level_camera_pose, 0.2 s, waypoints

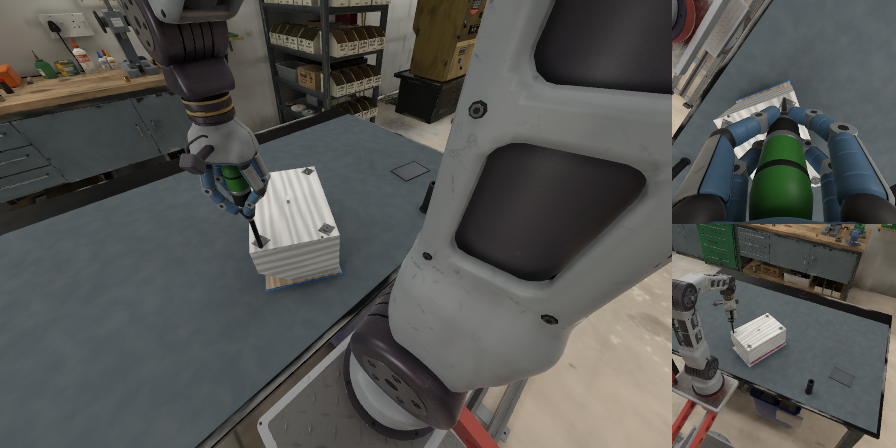R -168 276 326, 1 100 -1, -100 1 7, 7, tips 20 -11 145, 18 12 145, -18 8 145, -18 -10 145. Base. Camera 570, 0 72 70, 100 0 0
R458569332501600499400501507007t500500500i500500500m500500500r500500500 B500500500

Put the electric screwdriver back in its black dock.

R458569331501600498400501507000t497526485i501460472m501463473r501538472
